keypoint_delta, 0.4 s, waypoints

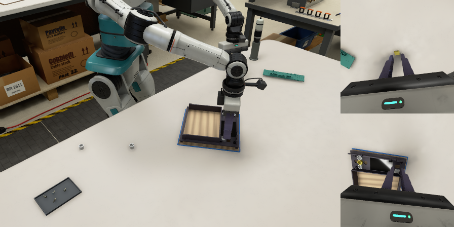R 188 666 758, 0 100 0, -17 0 -98, 23. L 281 692 1186, 5 99 -16, -93 -1 -37, 27. Base. Camera 718, -1 61 79, 100 1 0

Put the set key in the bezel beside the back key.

R499460500501501500501501500 L500511499500500500500500500
